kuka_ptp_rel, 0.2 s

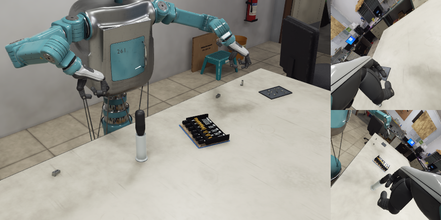R joints 90 70 -62 79 115 -88 -58, 497 -407 269, 0 0 -100, 35 94 0, 6, tips 18 32 106, 18 63 108, 6 43 74. L joints 51 66 -39 118 39 -95 76, 499 400 162, 0 0 -100, -77 -64 0, 7, tips 18 -32 106, 18 -63 108, 6 -44 75. Torso joints 256. Base. Camera 1467 -957 823, -65 59 -48, 67 74 0

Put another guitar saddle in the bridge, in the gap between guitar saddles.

R: PTP_REL {A1 0.01, A2 0.06, A3 0.02, A4 0.11, A5 0.01, A6 0.01, A7 0.06}
L: PTP_REL {A1 -0.03, A2 0.07, A3 0.03, A4 0.06, A5 0.04, A6 0.03, A7 0.03}
L: GRIP(6.7)
SET_base({forward -29.1, left -12.9, turn_left -0.07})
